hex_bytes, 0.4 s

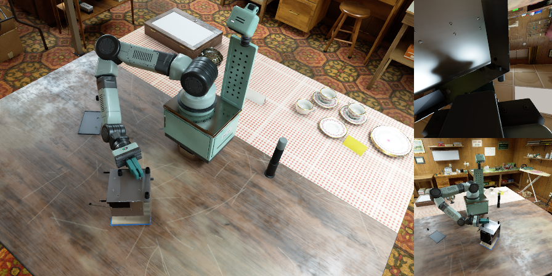R -141 999 698, 54 -3 -84, 84 -2 54, 6. Camera 1198, 8 75 66, 99 -10 0

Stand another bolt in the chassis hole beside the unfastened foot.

800800800800800800C63
